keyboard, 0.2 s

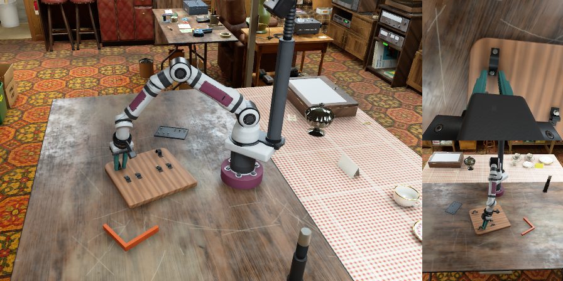R -337 896 1237, -19 96 22, 84 4 54, 21. Camera 932, 2 52 85, 100 -3 0

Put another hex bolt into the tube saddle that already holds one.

> z3
